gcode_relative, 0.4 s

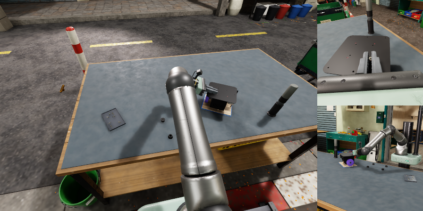R 613 -311 127, -33 -90 -28, -94 34 0, 6. Base. Camera 12 135 694, 69 -13 -71, -18 -98 0

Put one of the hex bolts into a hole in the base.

G91 G1 X0.0 Y0.0 Z-0.5 A0.4 B0.0 C0.0 S16.1
